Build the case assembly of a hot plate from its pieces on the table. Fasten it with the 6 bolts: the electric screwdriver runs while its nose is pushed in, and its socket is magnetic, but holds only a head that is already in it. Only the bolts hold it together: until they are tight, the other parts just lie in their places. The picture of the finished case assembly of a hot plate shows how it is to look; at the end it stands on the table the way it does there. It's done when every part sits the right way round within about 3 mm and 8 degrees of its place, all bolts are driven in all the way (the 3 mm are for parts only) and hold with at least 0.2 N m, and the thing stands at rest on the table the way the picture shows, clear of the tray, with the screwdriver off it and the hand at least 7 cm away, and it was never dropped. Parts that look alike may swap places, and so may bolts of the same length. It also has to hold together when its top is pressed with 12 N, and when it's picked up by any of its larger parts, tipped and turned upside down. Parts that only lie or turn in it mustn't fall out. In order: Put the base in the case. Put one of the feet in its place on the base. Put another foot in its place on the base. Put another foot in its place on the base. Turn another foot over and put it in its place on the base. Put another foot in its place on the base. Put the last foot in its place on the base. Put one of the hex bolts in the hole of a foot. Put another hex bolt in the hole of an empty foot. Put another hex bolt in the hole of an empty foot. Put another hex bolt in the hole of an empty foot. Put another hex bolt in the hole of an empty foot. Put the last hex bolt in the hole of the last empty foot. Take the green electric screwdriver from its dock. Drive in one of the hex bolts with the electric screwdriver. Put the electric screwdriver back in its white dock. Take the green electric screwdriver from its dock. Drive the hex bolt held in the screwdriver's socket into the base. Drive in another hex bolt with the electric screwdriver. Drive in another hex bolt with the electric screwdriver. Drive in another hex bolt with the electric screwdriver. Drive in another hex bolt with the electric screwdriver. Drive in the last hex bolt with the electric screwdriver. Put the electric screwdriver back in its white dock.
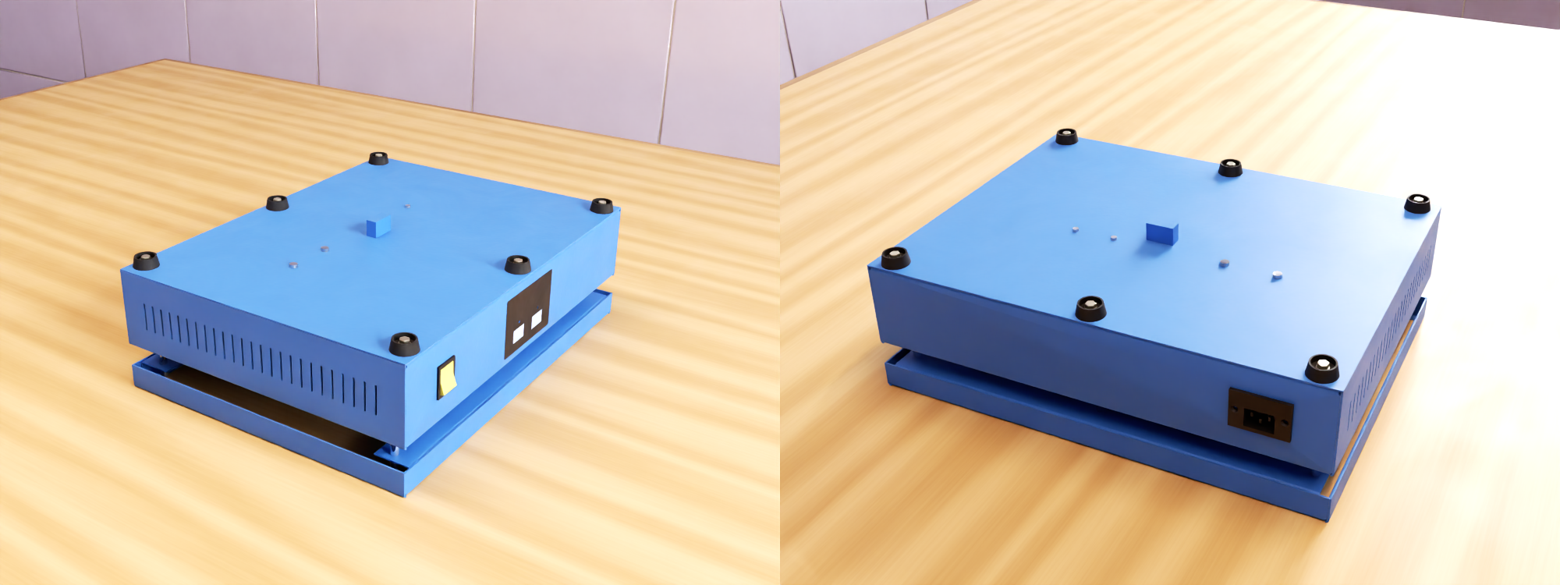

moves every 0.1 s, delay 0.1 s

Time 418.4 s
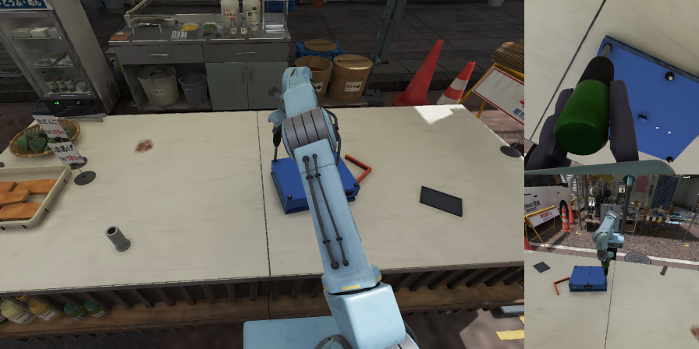C545 R522637444480596518566500575030e529578354

hold
hold
hold
hold
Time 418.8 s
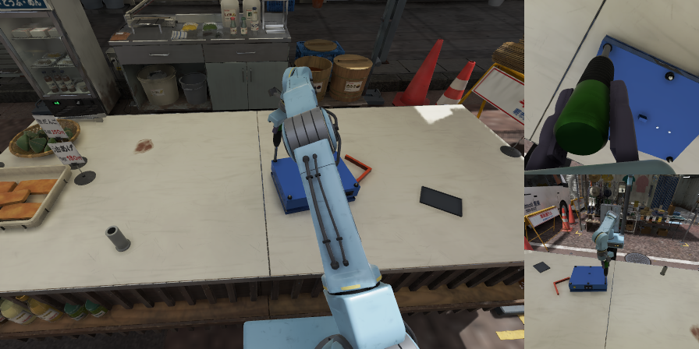C545 R522637444480596518566500575030e529578354

hold
hold
hold
hold
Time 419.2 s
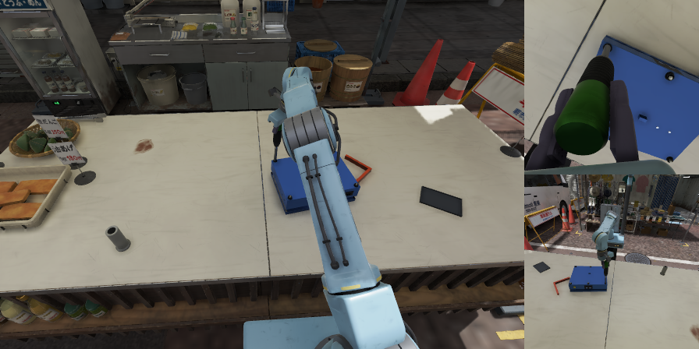C545 R522637444480596518566500575030e529578354

hold
hold
hold
hold
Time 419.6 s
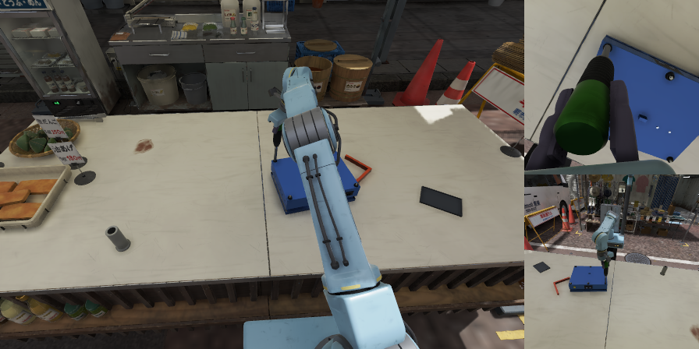C545 R522637444480596518566500575030e529578354

hold
R501500501
R501498501
R501495501e498497501
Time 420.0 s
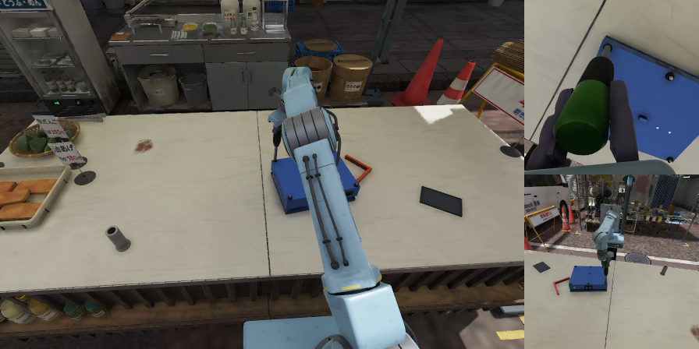C545 R522637444480596518566500575030e530578354

R501491501
R501488500e500491501
R500500498499500501500e501502500
hold
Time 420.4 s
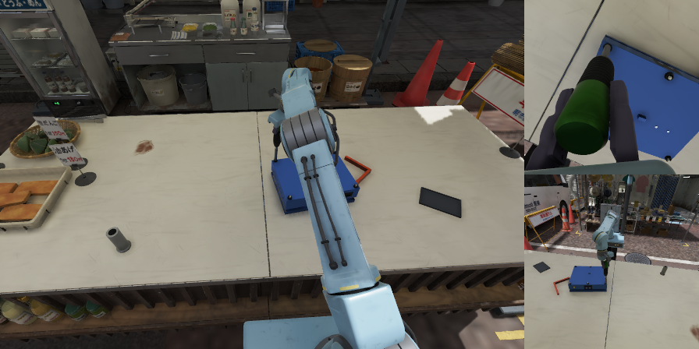C545 R522639444481596519567498575030e529579353

R499501498499500500500
hold
hold
R500500500
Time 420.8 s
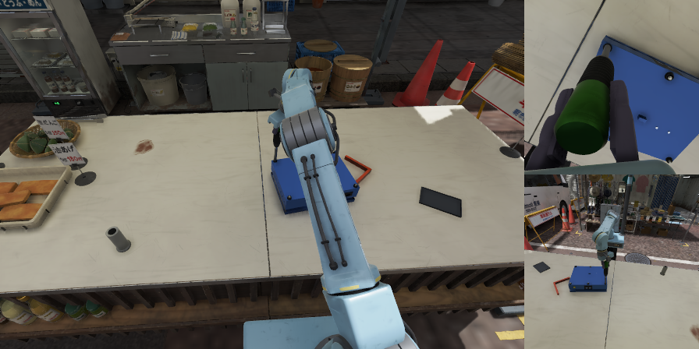C545 R522638444481596519567498575030e529578353

R500499500
hold
hold
hold
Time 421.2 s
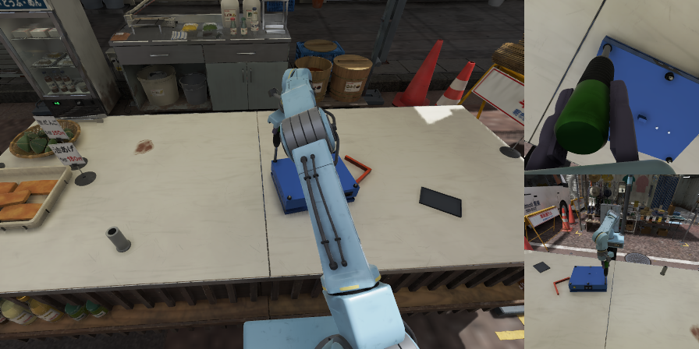C545 R522638444480596519567499575030e529578354

R501500500
R501499500
hold
hold
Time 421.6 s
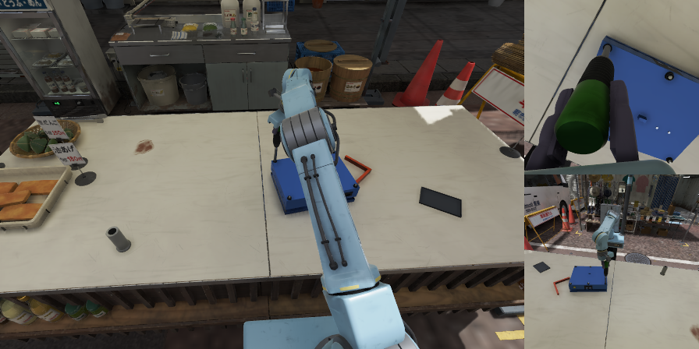C545 R522638444480596519567499575030e529578354

hold
hold
R501500500
hold
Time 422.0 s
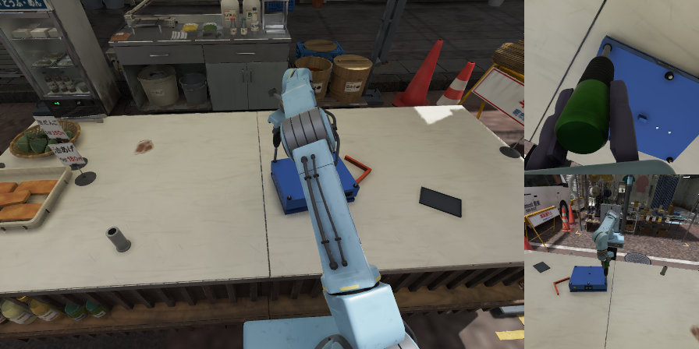C545 R522638444480596519567499575030e529578354

hold
hold
hold
hold
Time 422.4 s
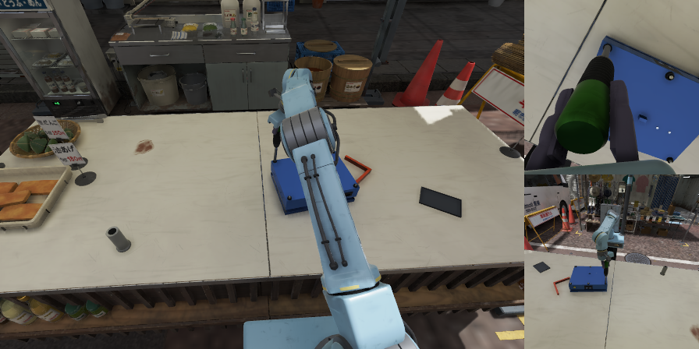C545 R522638444480596519567499575030e529578354

hold
hold
hold
hold
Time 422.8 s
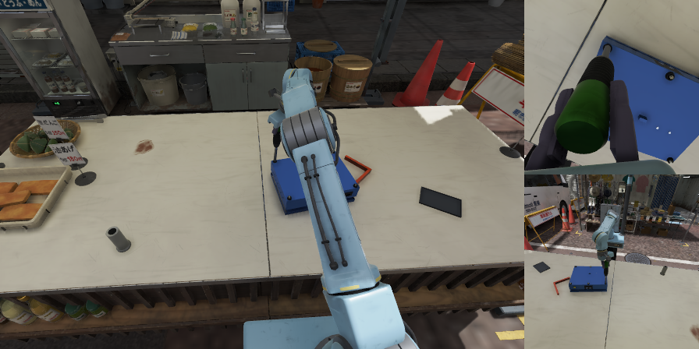C545 R522638444480596519567499575030e529578354

hold
hold
hold
hold
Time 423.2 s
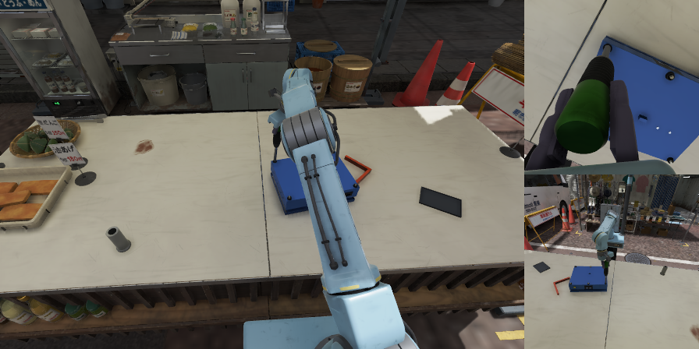C545 R522638444480596519567500575030e529578354

R501500501
hold
hold
hold
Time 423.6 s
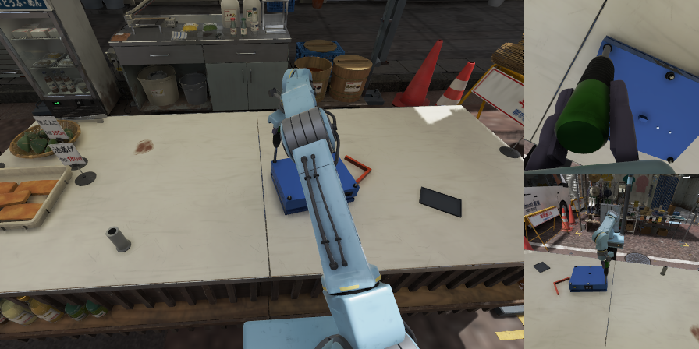C545 R522638444480596519567500575030e529578354

hold
hold
hold
hold
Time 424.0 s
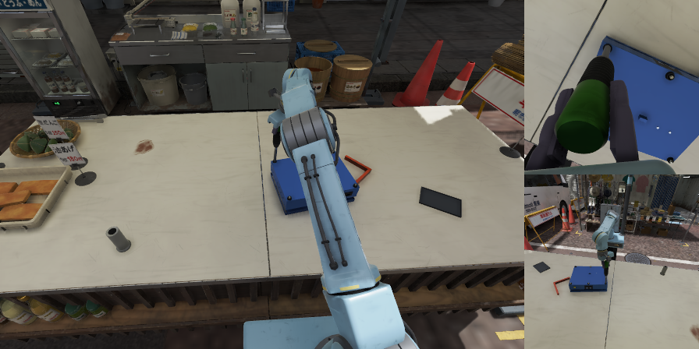C545 R522638444480596519567500575030e529578354

hold
hold
hold
hold
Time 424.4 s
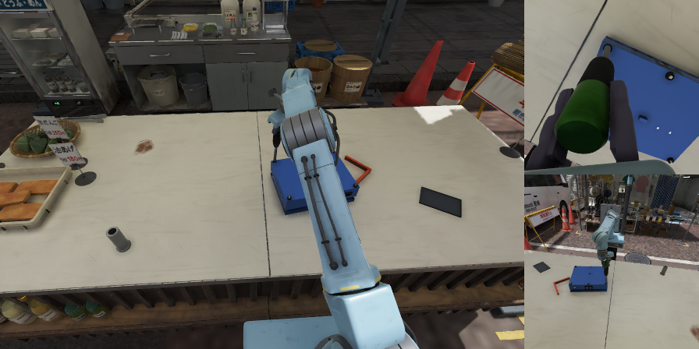C545 R522638444480596519566500575030e529578354

hold
hold
hold
hold
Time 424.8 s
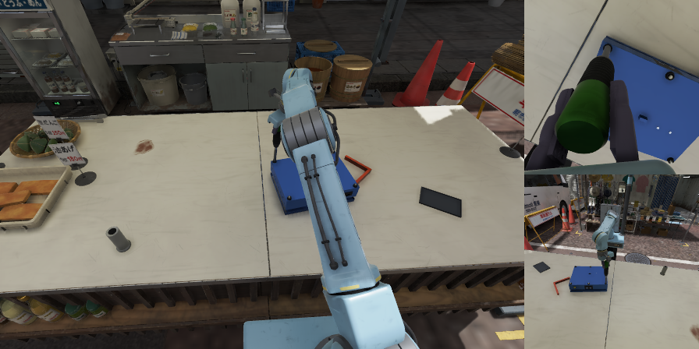C545 R522638444480596519567500575030e529578354

R501499501500495499500
R501499502500489498500
R501499502500490498500
R502499501501495499500
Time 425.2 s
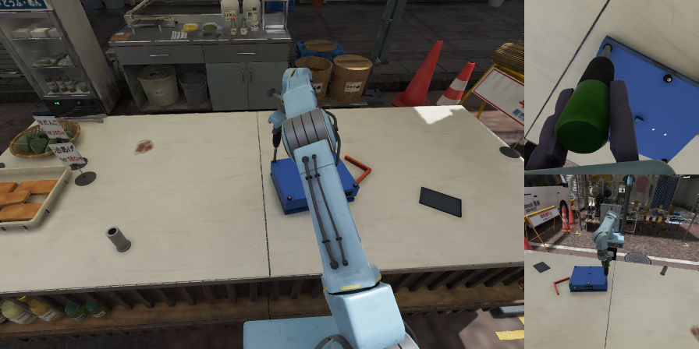C545 R521638444479596516559499581030e530580355

hold
hold
hold
hold
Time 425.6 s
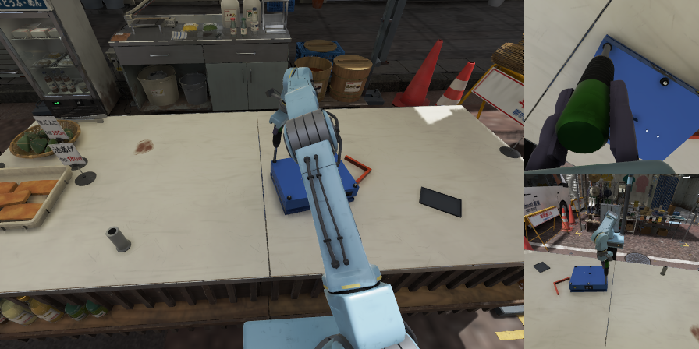C545 R521638444478596516557499582030e531580355

hold
hold
hold
hold
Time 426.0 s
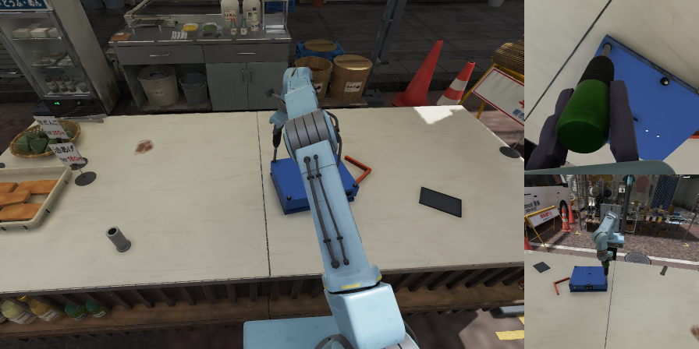C545 R521638444478596516557499582030e531580355

hold
hold
hold
hold
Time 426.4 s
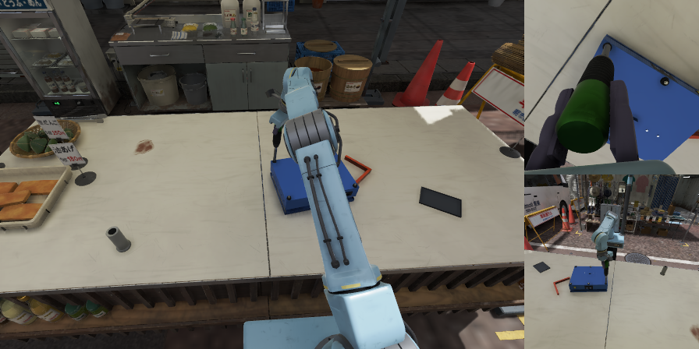C545 R521638444478596516557499582030e531580355

R501499501500499499500
R500499501500494499500
R500499502500489499500
R500499501501491499500
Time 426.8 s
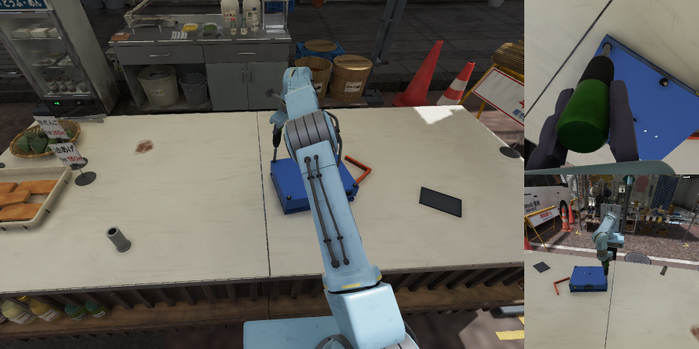C545 R521638444478596515552499586030e532582356

hold
R501499501500499499500
hold
hold
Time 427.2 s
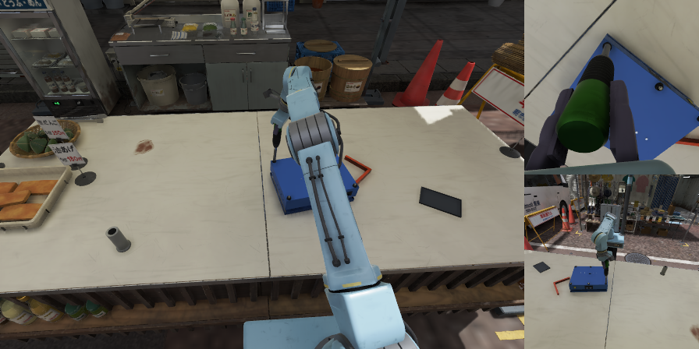C545 R521638444477596514546498589030e532583356

hold
hold
hold
hold
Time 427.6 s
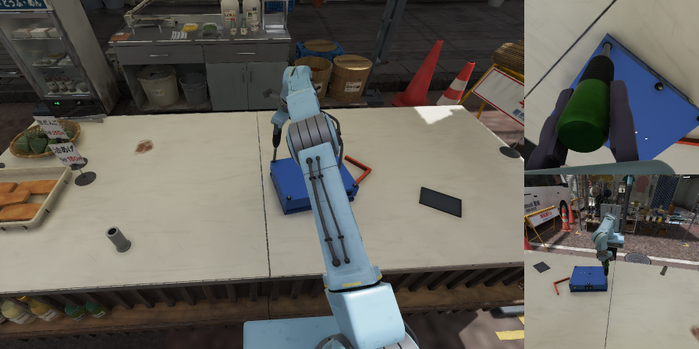C545 R521638444477596513546499589030e532583356

hold
hold
R501499501501498499500
R500499502501492499500
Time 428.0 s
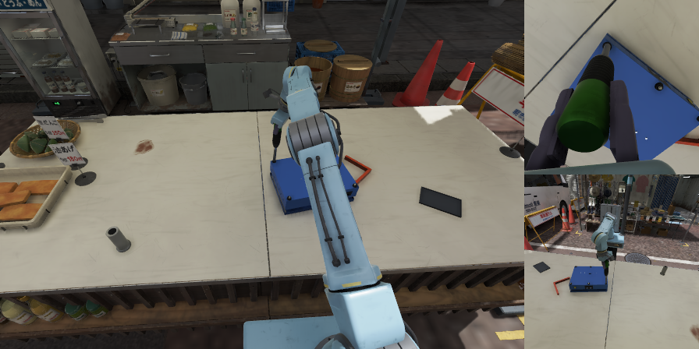C545 R521638444477596513546498589030e532583356

R500498502501489499500
R501498502501492499500
hold
hold
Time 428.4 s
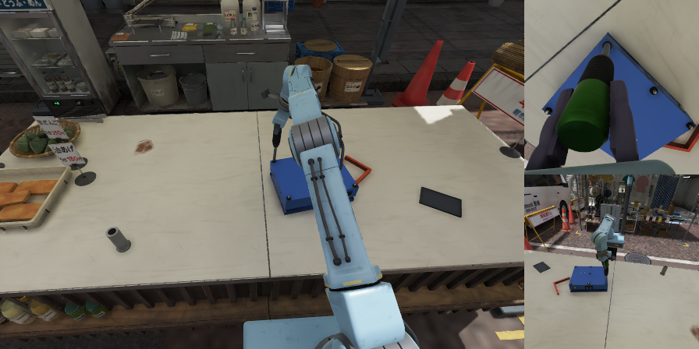C545 R520638445476597511535498594030e534586357

R501499501
hold
hold
hold
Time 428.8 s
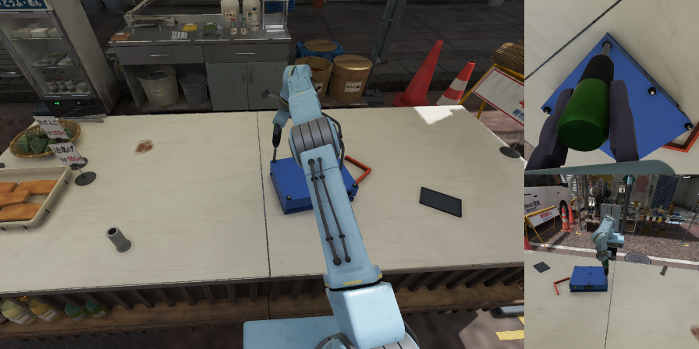C545 R520638445476596511535498594030e534586357

hold
hold
hold
hold
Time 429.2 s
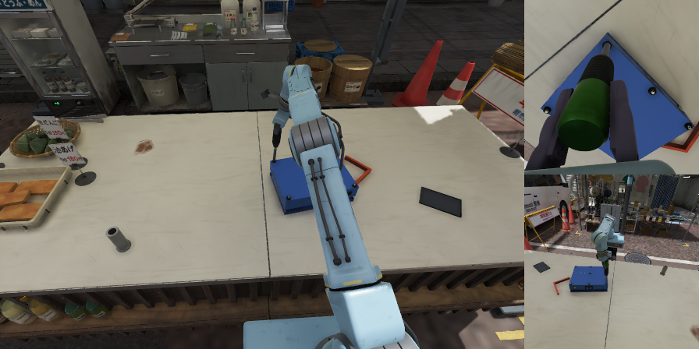C545 R520638445476597511535498594030e534585357

hold
hold
hold
hold
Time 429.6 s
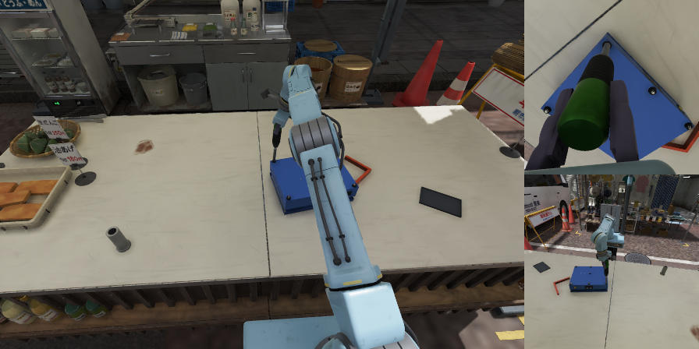C545 R520638445476597511535498594030e534586358

hold
hold
hold
hold
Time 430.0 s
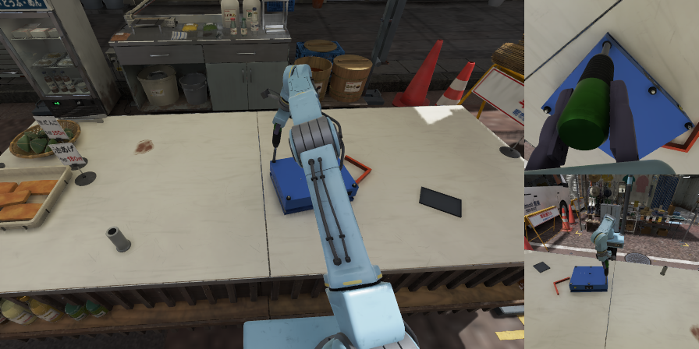C545 R520637445476597511535498594030e534586358

hold
hold
hold
hold
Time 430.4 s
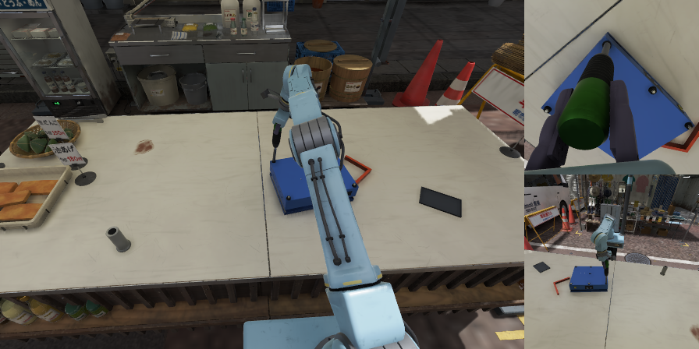C545 R520637445476597511535498594030e534586357

hold
hold
hold
hold
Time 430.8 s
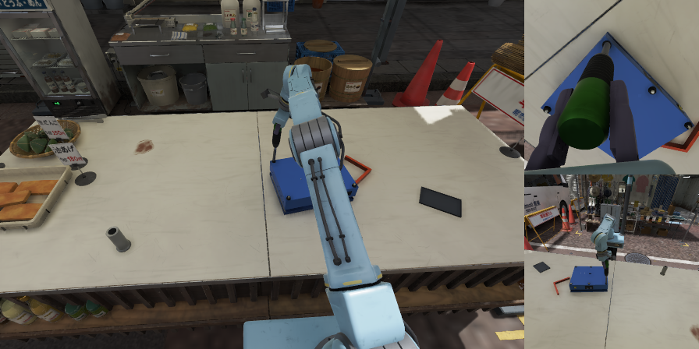C545 R520637444476597511535498594030e534585357

hold
hold
hold
hold
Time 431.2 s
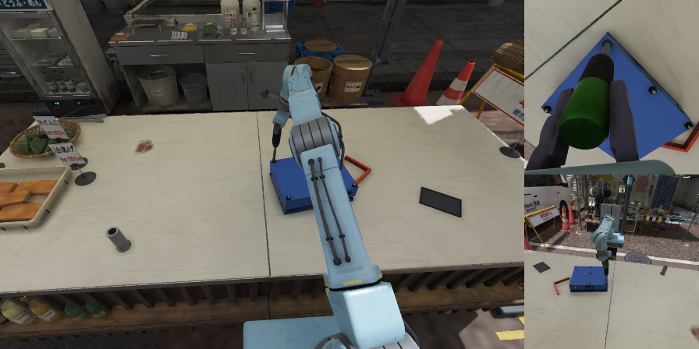C545 R520637445476596511535498594030e534586357

hold
hold
hold
hold
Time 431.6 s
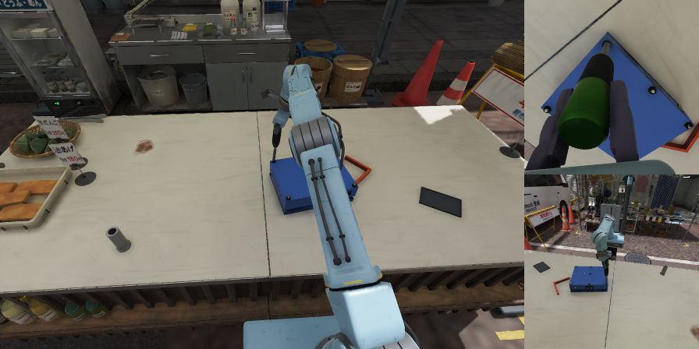C545 R520637445476596511535498594030e534586358

hold
hold
hold
hold
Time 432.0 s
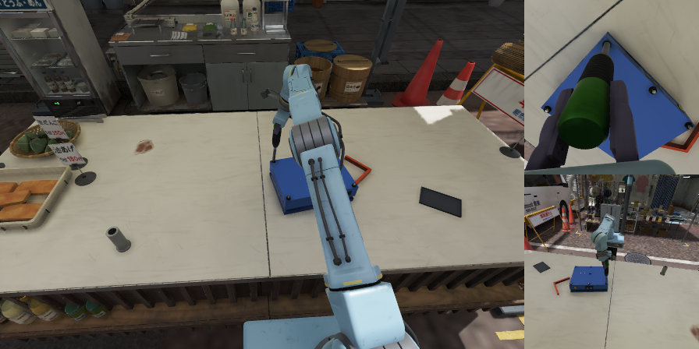C545 R520637444476596511535498594030e534586357

hold
hold
hold
hold
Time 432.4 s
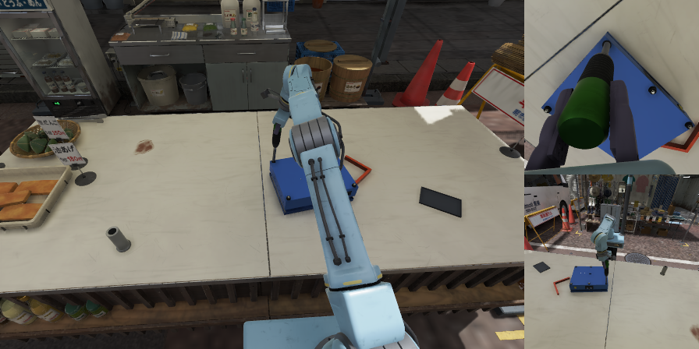C545 R520637444476596511535498594030e534586358

hold
hold
hold
hold
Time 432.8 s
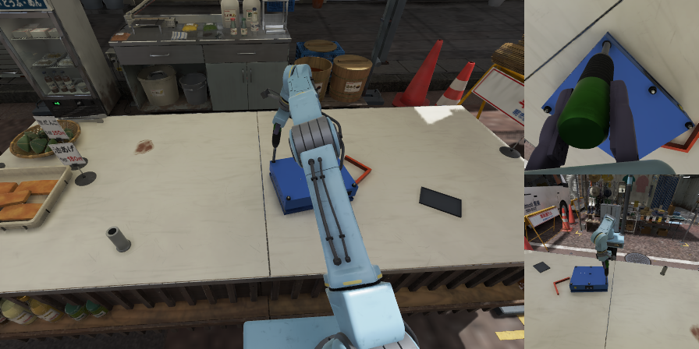C545 R520637444476596511535499594030e534586358

hold
hold
hold
hold
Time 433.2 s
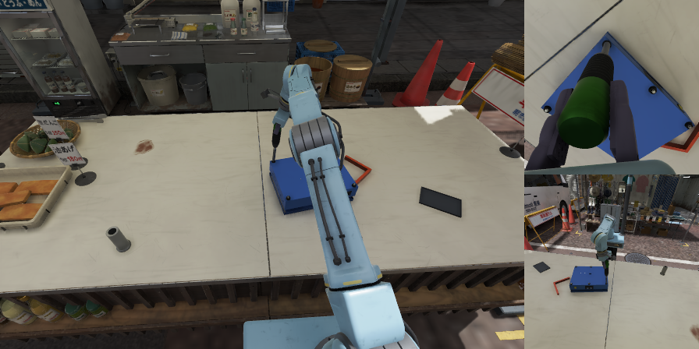C545 R520637444476596511535498594030e534586358

hold
hold
hold
hold
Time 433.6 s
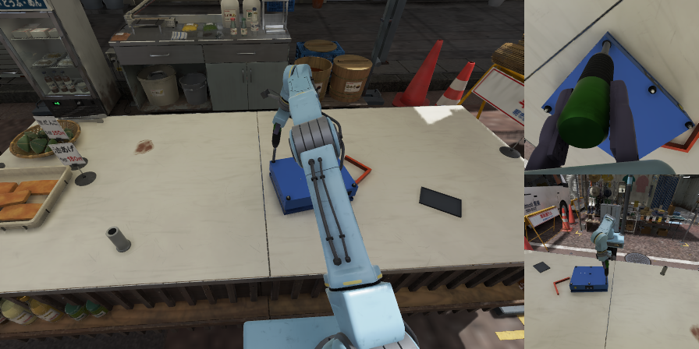C545 R520637444476596511535498594030e534586358

hold
hold
hold
hold
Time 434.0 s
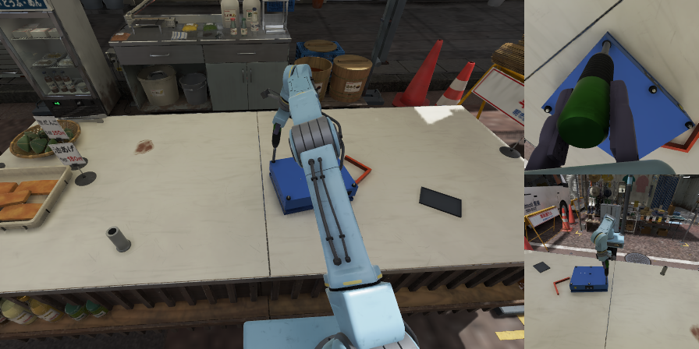C545 R520637444476596511535499594030e534586358

hold
hold
hold
hold
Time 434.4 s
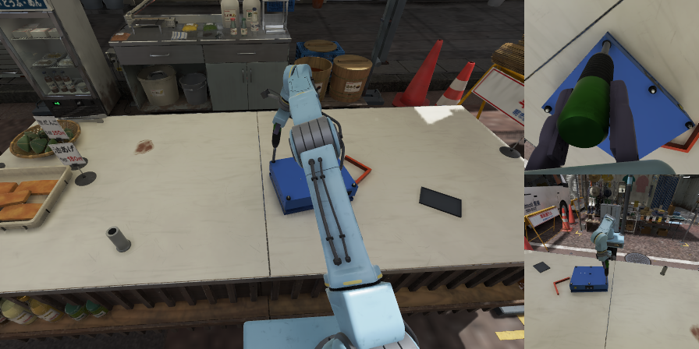C545 R520637444476596510535499594030e534586358

hold
hold
hold
hold
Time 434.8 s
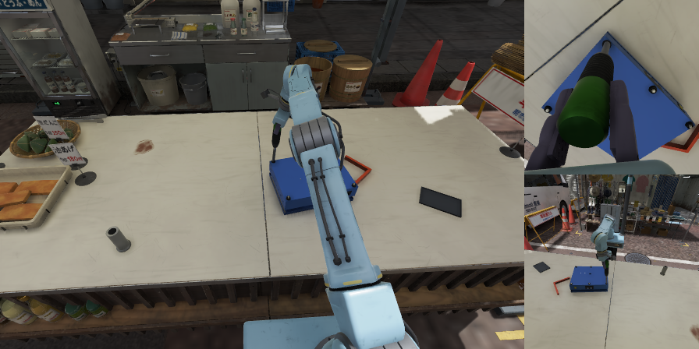C545 R520637444476596510535499594030e534586358

hold
hold
hold
hold
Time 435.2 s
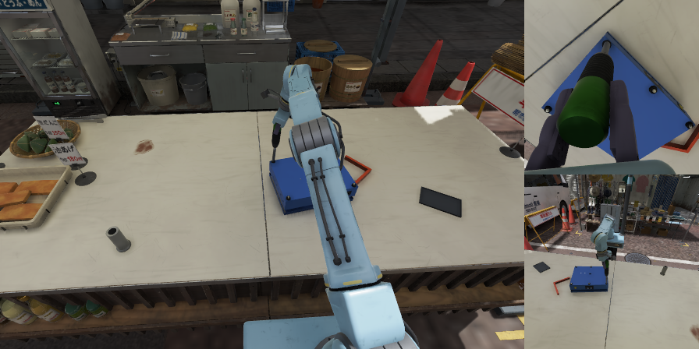C545 R520637444476596510535499594030e534586358

hold
hold
hold
hold
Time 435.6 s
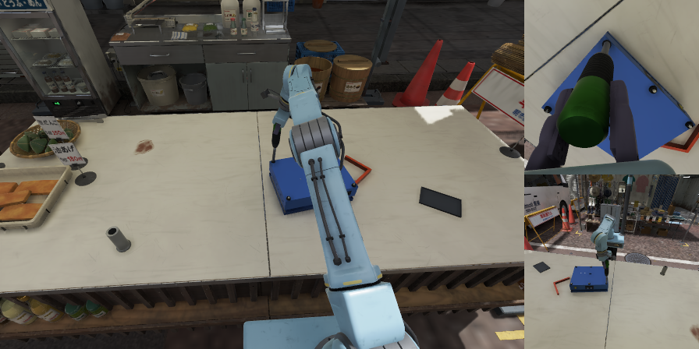C545 R520637444476596510535499594030e534586358

hold
hold
hold
hold
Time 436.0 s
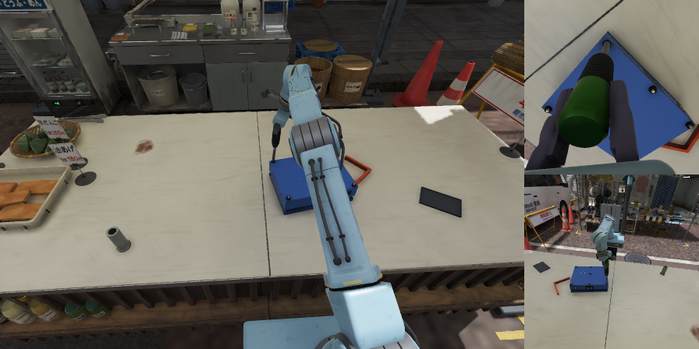C545 R520637444476596510535499594030e534586358

hold
hold
hold
hold
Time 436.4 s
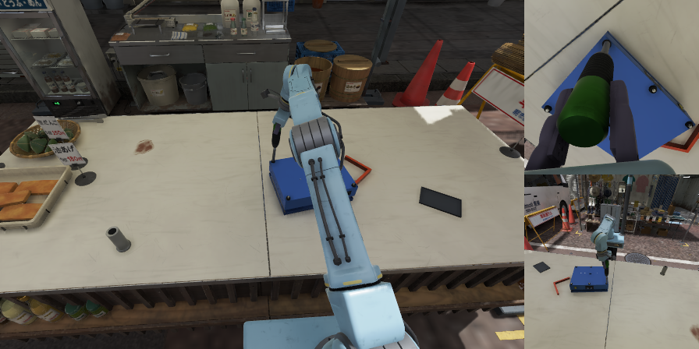C545 R520637444476596510535499594030e534586358

hold
hold
hold
hold
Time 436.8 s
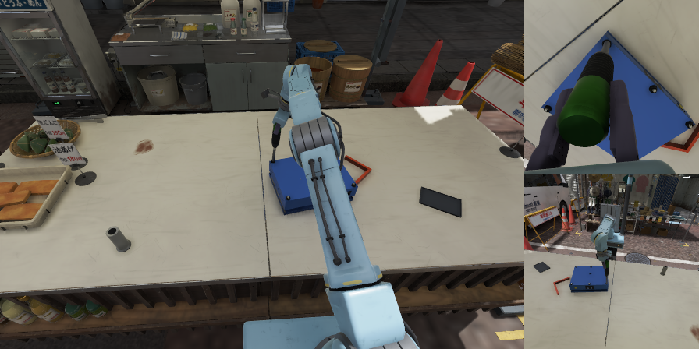C545 R520637444476597510535499594030e534586358

hold
hold
hold
hold
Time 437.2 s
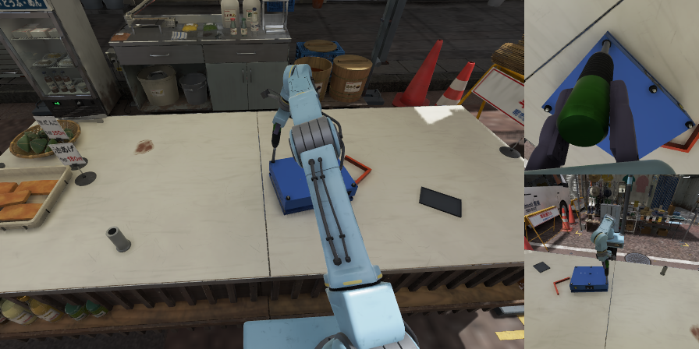C545 R520637444476596510535499594030e534586358

hold
hold
hold
hold
